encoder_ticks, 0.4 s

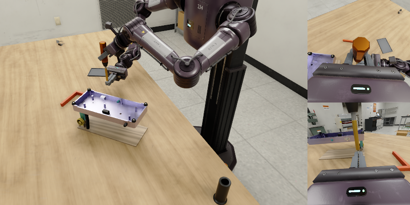R joints 51 60 -107 96 38 13 -115, 537 -144 108, 70 71 -10, 71 -70 0, 2. L joints 66 16 -66 99 -56 -41 97, 546 -142 262, 55 -53 -65, -70 -71 0, 29. Torso joints 727. Base. Camera 757 924 782, -33 -73 -60, -91 41 0
2629,2726,832,3135,2482,2199,739,2,2795,2230,1298,3170,1411,1581,3149,29,727,0,0,2048

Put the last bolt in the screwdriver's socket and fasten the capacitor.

2629,2726,832,3135,2483,2199,739,0,2783,2237,1287,3169,1438,1579,3128,20,727,0,0,2048
